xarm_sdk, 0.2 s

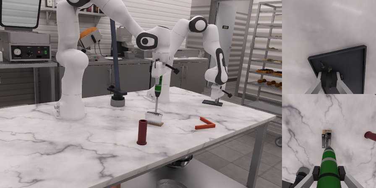R 406 -16 1011, 0 0 -100, 53 -85 0, 35. L 316 721 778, 0 0 -100, 24 -97 0, 9. Camera 1328 -910 1257, -74 62 -25, 63 77 6
right.set_servo_cartesian([405.8, -16.2, 1010.7, -179.9, 0.2, 32.2])
right.set_gripper_position(374)
left.set_servo_cartesian([315.9, 720.8, 777.6, -180.0, 0.1, 13.7])
left.set_gripper_position(97)

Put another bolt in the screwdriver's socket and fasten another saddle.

right.set_servo_cartesian([405.8, -16.2, 1010.8, -179.9, 0.2, 32.2])
right.set_gripper_position(3)
left.set_servo_cartesian([315.3, 720.8, 776.6, -180.0, 0.1, 13.6])
left.set_gripper_position(101)
